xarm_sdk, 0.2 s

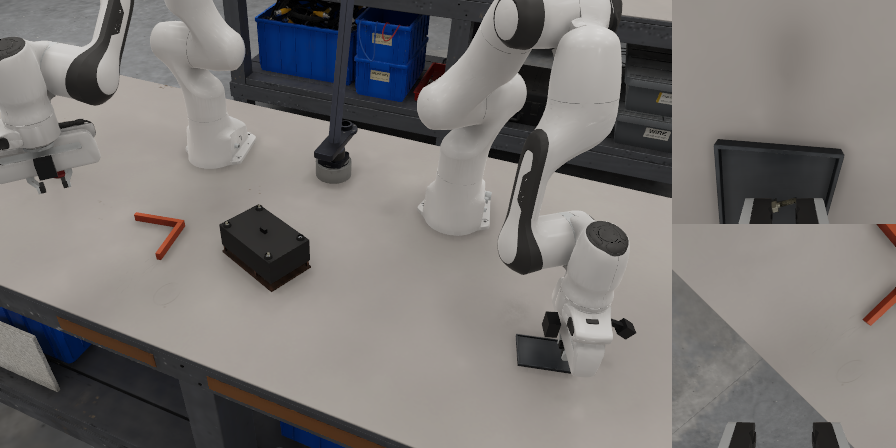R 615 -336 1018, 0 0 -100, -76 65 0, 33. L 410 675 793, 0 0 -100, 95 32 0, 13. Camera 1275 567 1697, -71 -31 -63, -41 91 1
right.set_servo_cartesian([614.6, -335.8, 1018.5, 179.8, -0.2, -130.3])
right.set_gripper_position(346)
left.set_servo_cartesian([409.5, 675.1, 792.8, 179.8, 0.0, 108.8])
left.set_gripper_position(142)

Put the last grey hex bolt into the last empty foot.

right.set_servo_cartesian([614.7, -336.0, 1018.5, 179.8, -0.2, -130.3])
left.set_servo_cartesian([410.0, 674.1, 792.8, 179.8, 0.0, 121.8])
left.set_gripper_position(0)
